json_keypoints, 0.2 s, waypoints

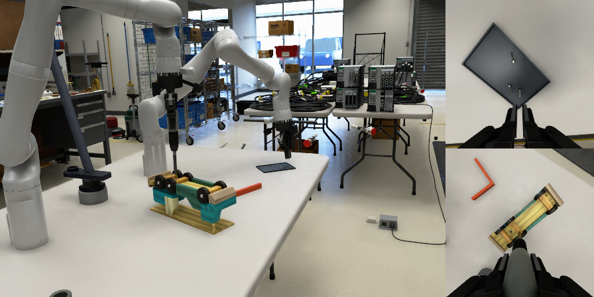R 368 -24 308, -1 0 -100, 48 -87 0, 35. L 571 584 69, 13 -2 -99, 10 100 0, 8. Camera 990 -1062 509, -39 89 -24, 92 39 -4
{"right": {"points": [369.4, -23.1, 428.2, 354.4, 0.3, 308.3, 380.9, -47.6, 308.2]}, "left": {"points": [555.6, 585.5, 188.3, 572.9, 597.6, 69.3, 570.1, 569.7, 69.4]}}

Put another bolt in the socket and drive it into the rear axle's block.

{"right": {"points": [371.8, -24.3, 422.2, 359.2, -4.9, 302.3, 381.3, -44.6, 302.2]}, "left": {"points": [554.1, 585.0, 188.0, 571.8, 597.8, 69.2, 568.9, 568.9, 69.2]}}
